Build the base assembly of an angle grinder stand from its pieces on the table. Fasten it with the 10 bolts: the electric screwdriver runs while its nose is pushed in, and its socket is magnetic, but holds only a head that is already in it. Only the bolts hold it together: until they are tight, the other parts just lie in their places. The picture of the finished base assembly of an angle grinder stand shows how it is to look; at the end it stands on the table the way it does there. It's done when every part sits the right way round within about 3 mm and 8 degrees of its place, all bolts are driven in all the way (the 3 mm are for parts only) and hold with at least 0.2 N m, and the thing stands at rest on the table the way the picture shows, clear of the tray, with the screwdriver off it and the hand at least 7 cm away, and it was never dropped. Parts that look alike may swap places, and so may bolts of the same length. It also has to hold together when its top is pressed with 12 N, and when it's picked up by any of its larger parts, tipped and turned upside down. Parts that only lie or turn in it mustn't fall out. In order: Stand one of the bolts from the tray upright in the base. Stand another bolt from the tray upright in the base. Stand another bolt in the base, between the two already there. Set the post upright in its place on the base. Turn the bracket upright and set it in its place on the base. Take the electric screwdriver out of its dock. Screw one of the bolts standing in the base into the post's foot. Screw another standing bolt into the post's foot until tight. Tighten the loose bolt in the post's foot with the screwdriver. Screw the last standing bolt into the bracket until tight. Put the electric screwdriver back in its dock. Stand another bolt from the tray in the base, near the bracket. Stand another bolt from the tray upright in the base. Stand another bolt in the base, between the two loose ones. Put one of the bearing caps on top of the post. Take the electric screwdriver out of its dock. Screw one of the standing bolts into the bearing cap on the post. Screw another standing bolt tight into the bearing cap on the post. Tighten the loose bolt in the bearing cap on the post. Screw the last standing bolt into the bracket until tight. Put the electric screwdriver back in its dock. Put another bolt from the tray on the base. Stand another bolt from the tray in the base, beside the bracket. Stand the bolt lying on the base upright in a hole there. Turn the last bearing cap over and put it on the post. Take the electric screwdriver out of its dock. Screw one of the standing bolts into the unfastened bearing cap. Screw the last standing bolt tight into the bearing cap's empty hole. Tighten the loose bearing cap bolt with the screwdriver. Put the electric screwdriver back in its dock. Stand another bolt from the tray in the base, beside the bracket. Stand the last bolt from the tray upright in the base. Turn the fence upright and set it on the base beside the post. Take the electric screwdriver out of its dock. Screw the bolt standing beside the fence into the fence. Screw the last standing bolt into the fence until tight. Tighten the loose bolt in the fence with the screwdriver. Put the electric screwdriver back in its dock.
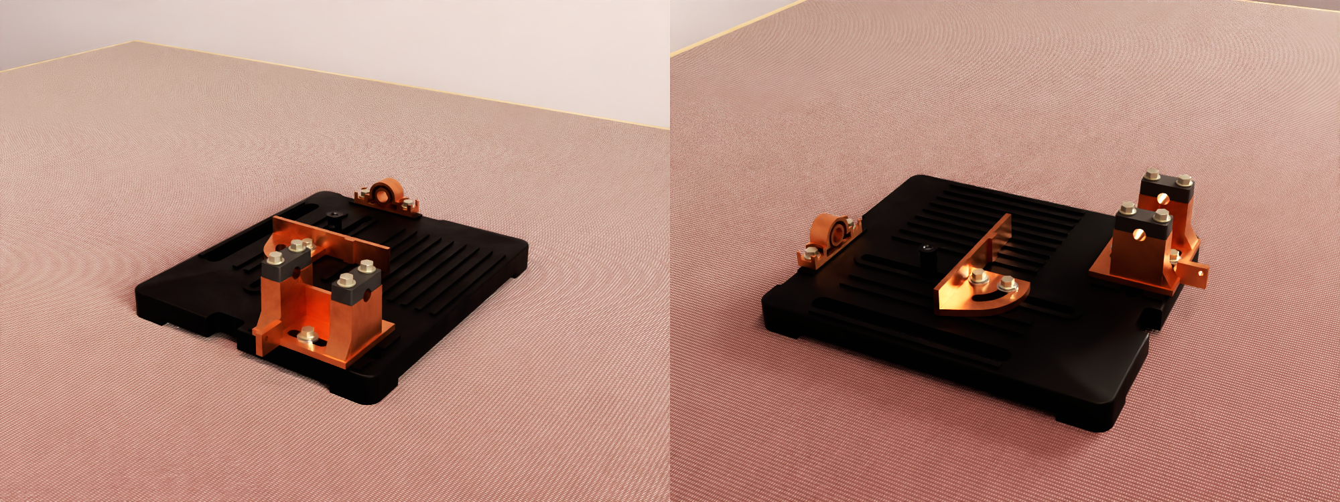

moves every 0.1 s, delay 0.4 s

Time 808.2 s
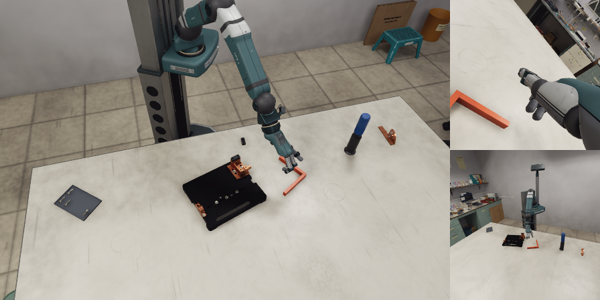C549 R549729435499600499552499415000t564596580i523580605m505584611e495626521

hold
R500500500
hold
hold
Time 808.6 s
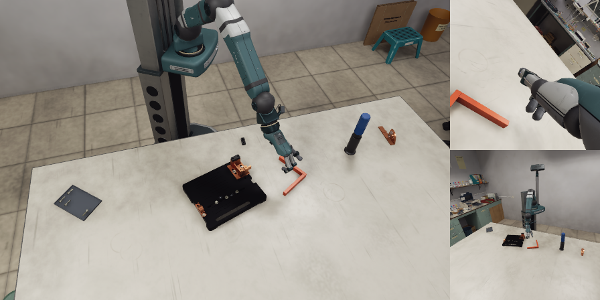C549 R549729435499600498552499415000t564596580i523580605m505584611e495626521

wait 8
R498499504
R494498509
R488495519
R482493528
R478491536
R476491541
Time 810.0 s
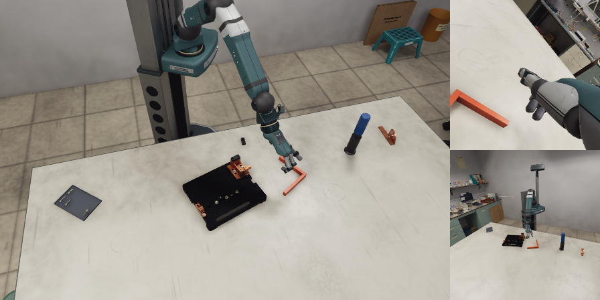C549 R549729436499600498552499415000t564596580i523580605m505584611e494624522

R481491540499498501500
R487492536498496501500
R498495530496492502500
R508497524494488504500
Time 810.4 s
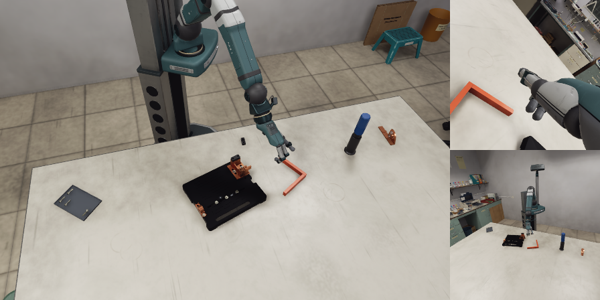C549 R541726448499600498552499415000t564596580i523580605m505584611e489614530

R516499519493486504500
R520500517492485504500
R522501517491484504500
R522500517490484504500
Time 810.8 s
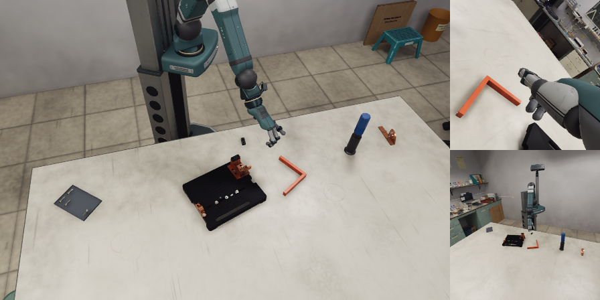C549 R537723462498600493559495419000t564596580i523580605m505584611e487607538

R521500517490485503500
R520500518490485503500
R520501518490485503500
R519501519490485503500
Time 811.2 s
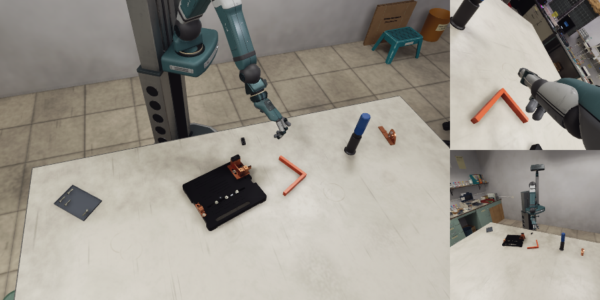C549 R545723468495598479575490435000t564596580i523580605m505584611e490606541

R519501519489486503500
R519501520489486503500
R519501521489486503500
R519501522489486503500
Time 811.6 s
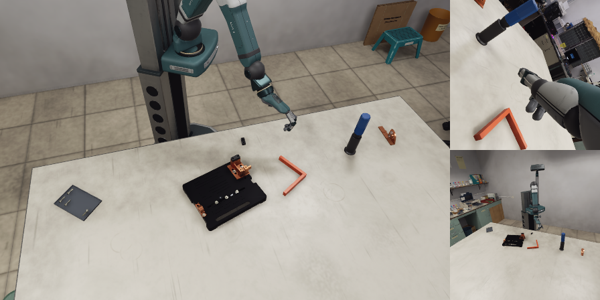C549 R553723474496593464588486454000t564596580i523580605m505584611e493606544

R518501522489486503500
R517501521488487503500
R516501521488487502500
R516500522488487502500
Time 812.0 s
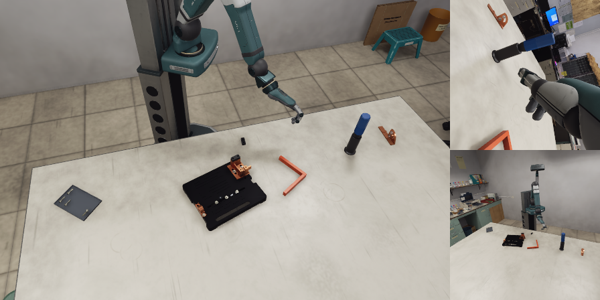C549 R561723482500586449596485475000t564596580i523580605m505584611e496607547

R516500522488487502500
R515501522488487502500
R515502522488488502500
R514503523487488501500
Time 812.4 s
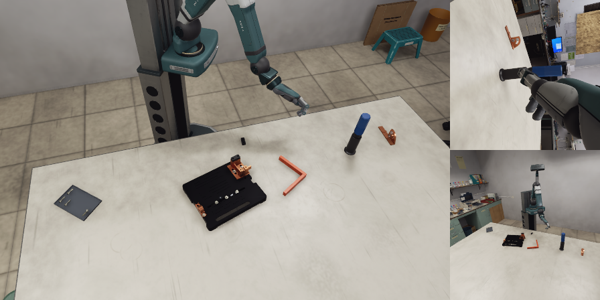C549 R568722489508577436599486497000t564596580i523580605m505584611e500608549

R513503523487488501500
R513503523487488501500
R514502520488489501500
R516502517488490500500
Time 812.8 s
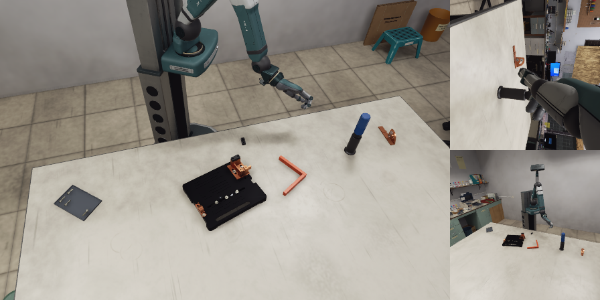C549 R574722498518565426598491516000t564596580i523580605m505584611e504609551

R523503508491493500500
R530504499493495500500
R538504488496497500500
R543504481
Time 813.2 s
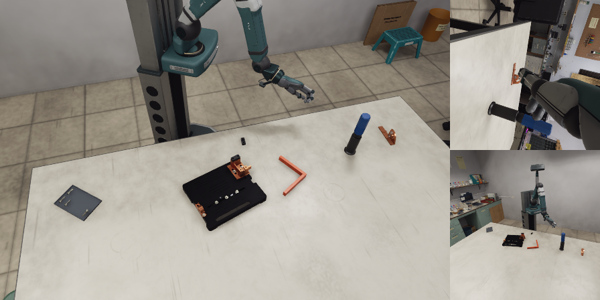C549 R581723507531549419594497534000t564596580i523580605m505584611e509612553

R547504477
R547504476
R547504475
R546505475
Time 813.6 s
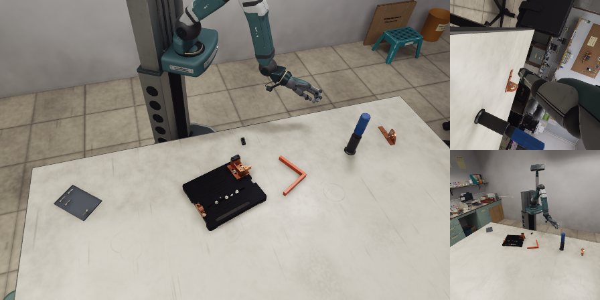C549 R593724504535543417592500539000t564596580i523580605m505584611e516619551

R545506475501500500500
R544506476
R541506478500500500500
R538505480500500499500
